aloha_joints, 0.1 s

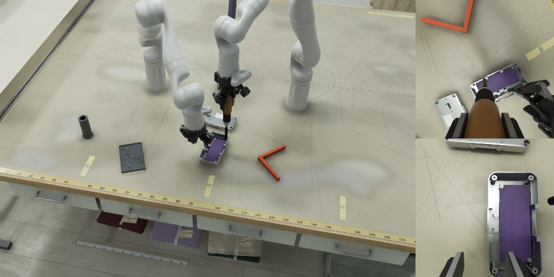R joints 24 47 -13 78 -1 67 -40, 459 -30 98, -27 4 -96, 12 99 0, 45. L joints 47 18 12 94 -4 68 -91, 396 66 259, 1 0 -100, 84 -55 1, 36. Camera 1592 259 1328, -68 -15 -72, -21 98 -1
[0.823, 0.319, 0.214, 1.639, -0.070, 1.181, -1.586, 0.42, 0.419, 0.826, -0.221, 1.370, -0.018, 1.164, -0.700, 0.53]

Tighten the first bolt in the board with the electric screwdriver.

[0.897, 0.331, 0.229, 1.629, -0.079, 1.185, -1.804, 0.01, 0.436, 0.959, -0.229, 1.129, -0.047, 1.335, -0.699, 0.53]
